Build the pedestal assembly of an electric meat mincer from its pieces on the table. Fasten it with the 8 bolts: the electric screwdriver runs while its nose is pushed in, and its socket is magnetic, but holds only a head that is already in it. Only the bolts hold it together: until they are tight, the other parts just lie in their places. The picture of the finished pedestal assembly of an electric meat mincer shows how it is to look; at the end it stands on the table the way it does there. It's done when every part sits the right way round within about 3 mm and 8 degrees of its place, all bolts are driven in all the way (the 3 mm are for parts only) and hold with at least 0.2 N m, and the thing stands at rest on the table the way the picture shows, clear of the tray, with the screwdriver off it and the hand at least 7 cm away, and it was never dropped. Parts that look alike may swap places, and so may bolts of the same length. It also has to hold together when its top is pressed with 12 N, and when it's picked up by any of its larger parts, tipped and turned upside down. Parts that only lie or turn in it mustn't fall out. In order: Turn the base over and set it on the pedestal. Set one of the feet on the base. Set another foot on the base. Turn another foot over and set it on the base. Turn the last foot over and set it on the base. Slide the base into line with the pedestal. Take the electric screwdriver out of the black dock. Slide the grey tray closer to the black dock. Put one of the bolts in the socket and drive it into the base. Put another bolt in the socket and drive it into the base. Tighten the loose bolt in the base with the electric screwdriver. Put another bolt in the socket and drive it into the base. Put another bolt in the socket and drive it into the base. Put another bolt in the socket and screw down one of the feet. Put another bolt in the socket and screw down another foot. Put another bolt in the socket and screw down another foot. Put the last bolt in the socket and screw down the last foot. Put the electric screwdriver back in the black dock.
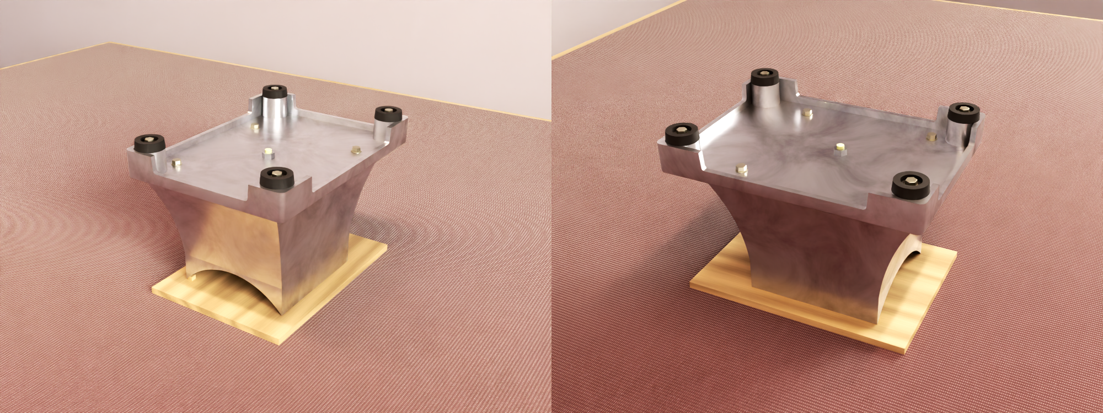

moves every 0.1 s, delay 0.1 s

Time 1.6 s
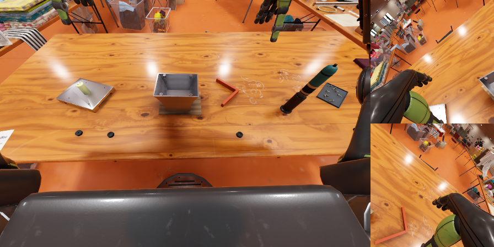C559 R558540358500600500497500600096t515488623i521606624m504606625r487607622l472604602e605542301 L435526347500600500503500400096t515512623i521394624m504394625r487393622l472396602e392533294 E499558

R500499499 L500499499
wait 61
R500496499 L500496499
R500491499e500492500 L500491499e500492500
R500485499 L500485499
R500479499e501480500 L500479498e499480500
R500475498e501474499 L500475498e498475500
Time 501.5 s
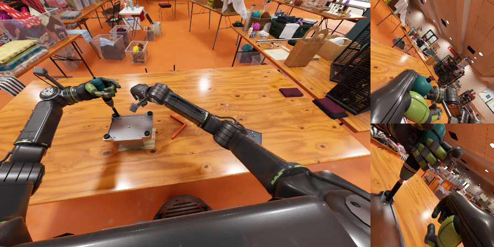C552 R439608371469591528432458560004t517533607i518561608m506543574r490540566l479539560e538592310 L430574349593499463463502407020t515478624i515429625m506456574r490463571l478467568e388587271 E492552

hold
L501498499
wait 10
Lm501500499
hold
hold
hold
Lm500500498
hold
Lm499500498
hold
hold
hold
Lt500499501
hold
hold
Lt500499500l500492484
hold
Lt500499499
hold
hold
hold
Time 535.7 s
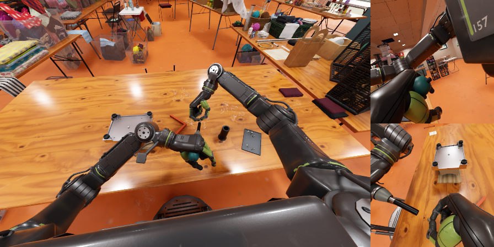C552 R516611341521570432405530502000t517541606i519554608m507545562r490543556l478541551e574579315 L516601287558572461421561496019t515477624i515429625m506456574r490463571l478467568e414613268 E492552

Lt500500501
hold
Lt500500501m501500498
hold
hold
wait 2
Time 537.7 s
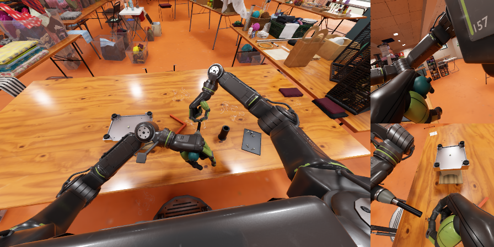C552 R516610339521570432405530502000t519541606i519554608m507545562r490543556l478541551e575580315 L516601287558572461421561496020t515477624i515429625m506456574r490463571l478467568e414613268 E492552

hold
Ll500492484
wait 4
Rt501511493 Lt500499499
Lm500501498
hold
hold
hold
R499497497
R498494495500500499500
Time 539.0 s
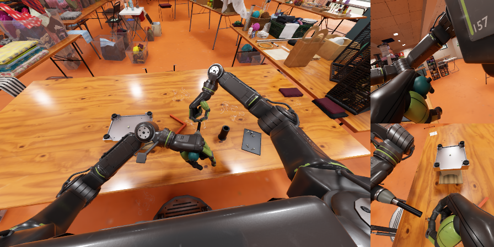C552 R516610339521570432405530502000t519541606i519554608m507545562r490543556l478541551e575580315 L516601287558572461421561496019t515477624i515429625m506457574r490463571l478467568e414613268 E492552

R498493494 Lt500501500m501500498
R498493494
R498493495
Lm500500498
R499497497
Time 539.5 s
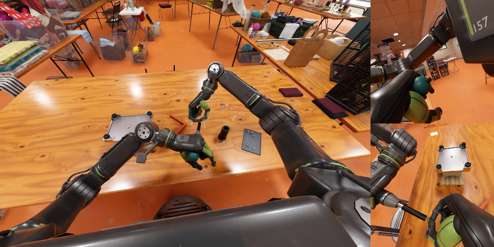C552 R515607337521570432405531502000t519541606i519554608m507545562r490543556l478541551e576579315 L516601287558572461421561496020t515478624i515429625m507457574r490463571l479467568e414613268 E492552

R500499496
R500499496 Lt500500501l499493484
R499498496 Lm499499498r500495489
R499498496i502488492
R498499496 Lt500499500
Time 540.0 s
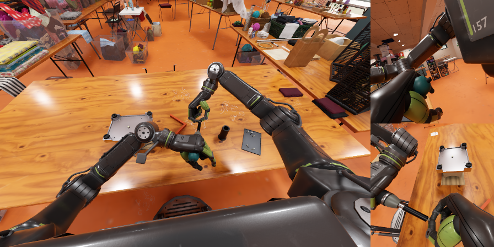C552 R515607336521570432405531502000t519541606i519554608m507545562r490543556l478541551e576579315 L516601287558572462421561496021t515479625i515429625m506456574r491463571l478467568e414613268 E492552

R498500496 Lt501498500l500492484
R498500496501500500500
R499500497
R499500497t502511494 Lt500499499
R500500497501501502500
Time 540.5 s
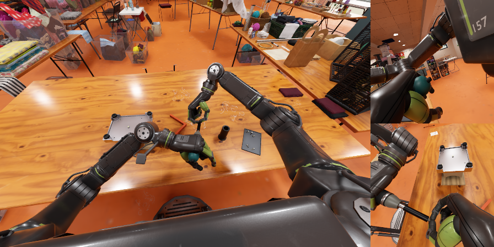C552 R515608335521570432405531503000t518541606i520554608m507545562r490543556l478541551e577580314 L516601287558572462421561496020t516477625i515429625m506456574r491463571l479467568e414613268 E492552

R501499497503502505500 Lm500500498
R501498497505504510500 Lr499495489
R501497497507506514500
R501497498508507515500
R501498497508508516500i502488491 Lt499500500m501500499
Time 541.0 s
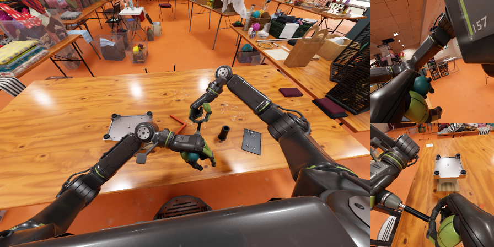C552 R515608335507577436402518510000t518541606i520554608m507545562r490543556l478541551e583583310 L516601287558572461421561496019t515477624i515429625m506456574r491463571l479467568e414613268 E492552

R500498498507508516500 Lt499501500
R501498498506508516500
R501498498505507517500
R500499498504507517500t503511494e516513479 Lm500500498
R500499498504507517500 Lt500500501
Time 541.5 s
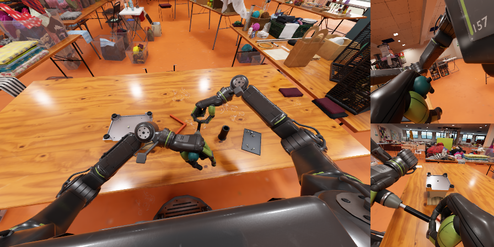C552 R514607335472581448405483525000t518541606i519554608m507545562r490543556l478541551e594590300 L516601287558572461421561496020t515478624i515429625m507456575r490463571l479467568e414613268 E492552

R500499498504506518500
R500499498504506518500 Lm499500498
R500499498503506517500
R500499498503506517500
R499500498504506517500
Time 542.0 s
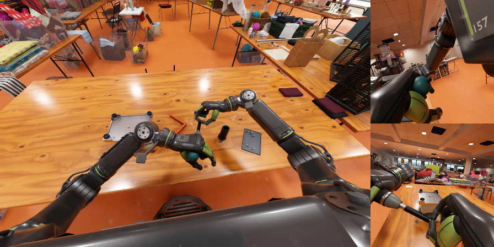C552 R514606336442570458419452534000t518541606i519554608m507545562r490543556l478541551e599598288 L516601287558572462421561496021t515478625i515429625m506456574r490463571l479467568e414613269 E492552

R499500497504507517500
R500500497504507517500 Lt501499499
R500500497503506517500
R500500497503505516500e491518482 Ll500493483
R499499497503504512500 Lm500500498
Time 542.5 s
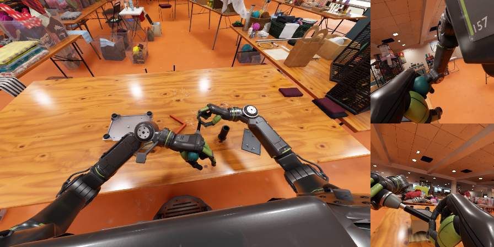C552 R513606336420552470440430538000t518541606i519554608m507545562r490543556l478541551e597608277 L516601287558572462421561496020t515478624i515429625m506456574r490463571l479467568e414613269 E492552

hold
R498499498
hold
R499499498
Lm501500498
hold
Lt499500501
hold
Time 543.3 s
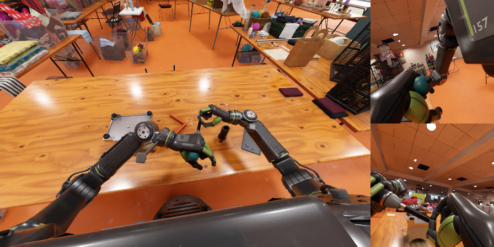C552 R513606336414544474449423538000t518541606i519554608m507545562r490543556l478541551e595611273 L516601287558572462421561496020t515478625i515429625m507457574r490463571l479467568e414613269 E492552

hold
Lm499500499
hold
Ll500492484
hold
Lt500499499
Lm500499498
hold
hold
Lt501499500
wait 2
Lr500494489
hold
Rt501506497i501494496 Lt500500501m500500498
R499499498t500501500i500499500 Ll499493484
Rt500498500i500502500
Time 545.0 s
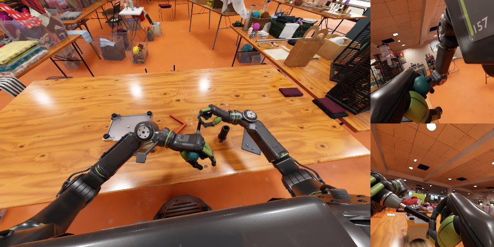C552 R513606336414544474449423538000t518541606i519554608m507545562r490543556l478541551e595611273 L516601287558572462421561496020t515477625i515429625m506456574r491463571l479467568e414613269 E492552

Rt500495500i499504500
R500500500t500492500i499507500m500499503r500499502l500499501 Lt500500499m501500499r499495489
R500500503t501492501i499507500m500499507r500498505l501498505 Ll500492484
R501501506t500497501m500498507r500499504l501499504
R501503509i500501500m500500506r500497504 Lm500500498
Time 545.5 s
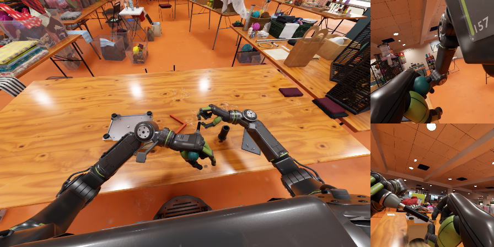C552 R514606337414544474449423538004t518533606i518561608m507544566r490542558l478540553e595611274 L516601288558572462421561496020t515478624i515429625m507456575r491463571l478467568e414613269 E492552

R502504511t500501500i500499500m500500505r500498504l500499504
R502504510
R502502507r500500502l500500504 Lt499500500
Rr500500502 Lm499500498
Rm500501501
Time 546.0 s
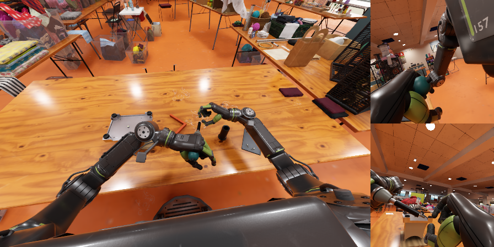C552 R515608342414544474449423538004t518533607i518561608m507543573r490540564l478539559e592611278 L516601287558572461421561496020t515478624i515429625m507456574r491463571l479467568e414613269 E492552

hold
Rr500501501
hold
Lr499494489
Lt500500501
Lt501499501m500500498
hold
Lt501499500
hold
Lm501500498
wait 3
Lt500499499r500494489
Lm500500498
hold
Lm499500498
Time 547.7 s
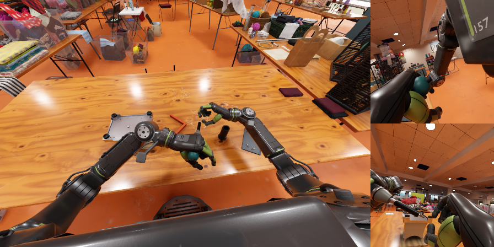C552 R515608342414544474449423538004t518533607i518561608m507544574r490540566l478540560e592611278 L516601287558572461421561496019t515477624i515429625m506456574r491463571l478467568e414613269 E492552

Lt499501500
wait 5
Lt500500501r499494489
hold
hold
Lm501499499
hold
Lt501499500
Lm500500498
hold
Lt500499499
hold
hold
Lm499500498
hold
hold
hold
hold
Lm500500498
hold
Lt500501501
hold
hold
R499499500 L498498500m501500498
R500501506 L495495504498499500500t500499500
R498503512500500499500 L491492510495497500500
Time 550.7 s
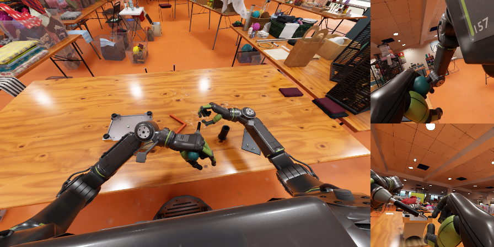C552 R515608342414544474449423538004t518533607i518561608m507544574r490540566l478540560e592611278 L516601288558572461421561496021t515479625i515429625m506456574r490463571l478467568e414613269 E492552

R486504516502501495500 L485486518491495500500
R472503517504502490500 L480480524487494500500
R461502517505504486500 L477478527485493500500t500499499
R455501517506504484500e488489525 L475479527485493500500m499500498
R454502517507504483500 L474478527485493500500t500499499
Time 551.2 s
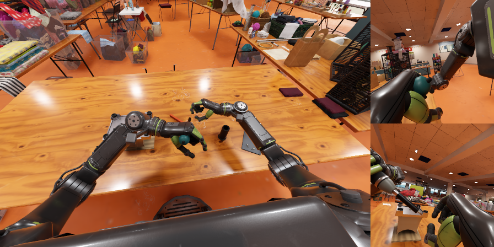C552 R505611351420556478440429537004t518533607i518561608m507544574r490540566l478540560e586609287 L508593298562562453423559476020t515478625i515429625m507456574r490463571l478467568e410610270 E492552

R454502518507505483500 L473477528484492499500t500499500
R454502519507505483500 L473477529484492499500r499495489e486485505
R454502520507505483500 L474478528485492499500
R454503520507505483500 L474480528485492499500
R454503519507504483500 L474482527485491499500
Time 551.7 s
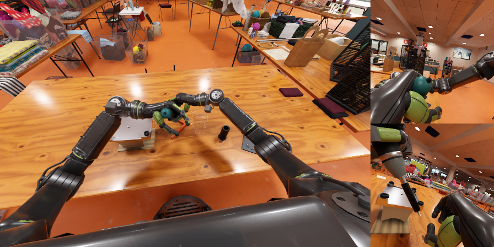C552 R481614362440580491423446534004t518533607i518561608m507544574r490540566l478540560e575601302 L494581313571545446429548448019t515477624i515429625m506456574r490463571l478467568e403603272 E492552

R454501519507504483500 L474483527485491499500
R455500518507505484500 L473484528485491498500m500501498
R460501515506504486500 L472486529485491498500t500501500
R466501512505503488500 L471487529485491498500r500494489
R476500508504503491500 L470487528485491498500m501500498
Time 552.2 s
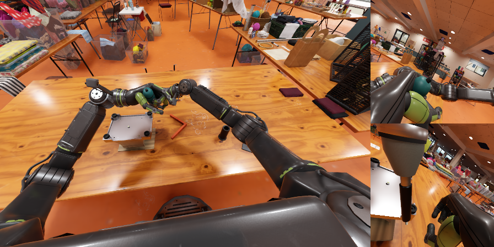C552 R458617372466594504412467535004t518533607i518561608m507544574r490541566l478540560e553588314 L480572329581525447442532425019t515477624i515429625m506457574r490463571l478467568e399598273 E492552

R485499505503502494500 L470487527485491498500l499493484
R494499502502501497500 L470487526486491497500
L469489525486491497500e490486502
L473495522488492498500t500500501m500500499l500492484
L480504517490494498500
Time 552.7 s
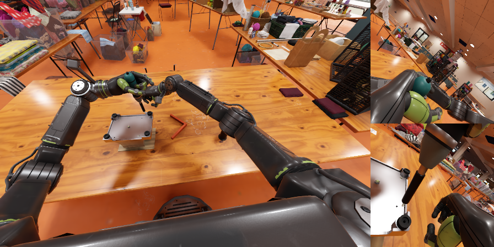C552 R451617376476597509410475536004t518533607i518561608m507544574r490541566l478540560e543582316 L463566345590506457457511410020t515478624i515429625m507457574r491463571l478467568e394592274 E492552

L491513510494496499500
L498519504t500499500
L502517501m499499498
L503512499
L503505498t500498499
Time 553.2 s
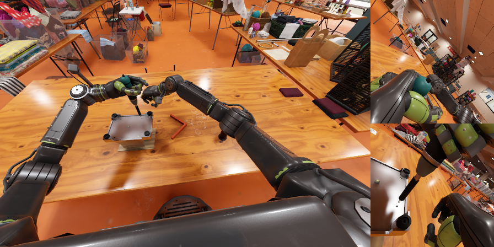C552 R451617376476597509410474536004t518533607i518561608m507544574r490541566l478540560e543583316 L457573351593499463463502407021t515478625i515429625m506456574r491463571l478467568e394593273 E492552

hold
Ll501492483
Ll500492483
hold
hold
Lt500501500m500500499r499495489
hold
Lm501500498
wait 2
Lt500500501
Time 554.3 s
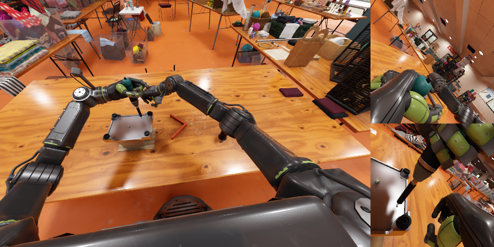C552 R451617376476597509410474536004t518533607i518561608m507544574r490541566l478540560e543583316 L458575351593499463463502407020t515478625i515429625m507456574r490463571l478467568e395594273 E492552

hold
hold
hold
Lm499500498
hold
hold
Lt500499499l500493484
hold
Lr500494489
hold
hold
Lm501500498
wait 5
Lm499500499
hold
hold
L501499500r499495489
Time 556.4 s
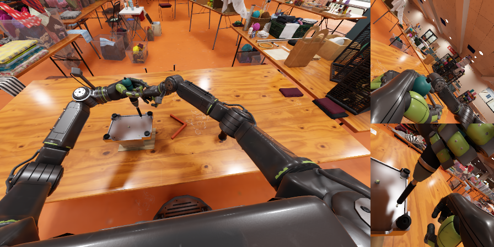C552 R451617376476597509410474536004t518533607i518561608m507544574r490541566l478540560e543583316 L458575351593499463463502407020t515477624i515429625m506456575r491463571l478467568e395594273 E492552

L501500500t500500501
L501500500t501500501
L501500500
hold
L501499498m501499498l500492484
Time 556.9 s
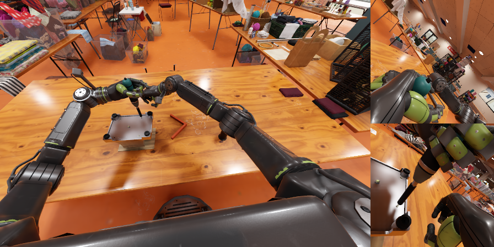C552 R451617376476597509410474536004t518533607i518561608m507544574r490541566l478540560e543583316 L457575351593499463463502407020t515478625i515429625m506456575r490463571l478467568e395594273 E492552

hold
L500498498t500499499
L500498499m500500498
L500498500t499499499
Lt499500500
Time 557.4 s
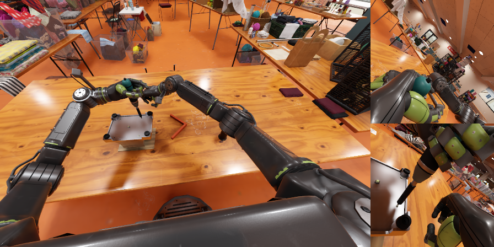C552 R451617376476597509410474536004t518533607i518561608m507544574r490541566l478540560e543583316 L457576351593499463463502407020t516477624i515429625m507456574r490463571l478467568e395594273 E492552

hold
L503498499
hold
L503498498m499500498r500494489
L502498497
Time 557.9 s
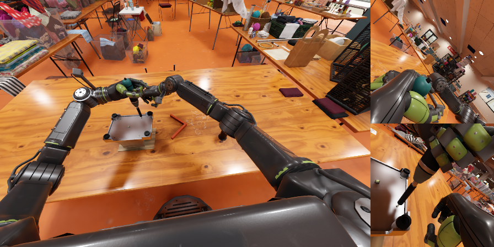C552 R451617376476597509410474536004t518533607i518561608m507544574r490541566l478540560e543583316 L457576351593499463463502407020t515478624i515429625m506456574r490463571l478467568e395594273 E492552

hold
L500498498
Lm500500498
L499499499
L500499500
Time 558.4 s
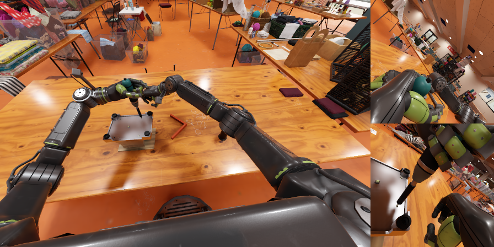C552 R451617376476597509410474536004t518533607i518561608m507544574r490541566l478540560e543583316 L457575351593499463463502407020t515478624i515429625m506456574r491463571l478467568e395594273 E492552

L501499500l500492483
L503500500
Lm501500498r499495489
L502501499
R501499499
hold
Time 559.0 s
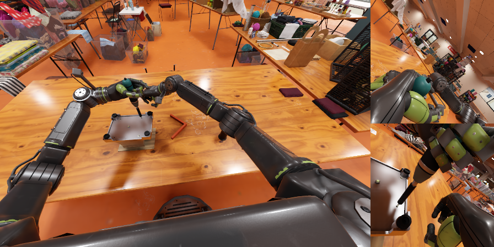C552 R451617376476597509410474536004t518533607i518561608m507544574r490541566l478540560e543583316 L457576351593500463463502407020t515478624i515429625m506456574r491463571l478467568e395594273 E492552

Lt501500500
hold
hold
Lm499500499
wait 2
Lt499500500
hold
L501499499
L501497499
L502495500m500500498
L502493499l500492484
L503492498
Lt500499500
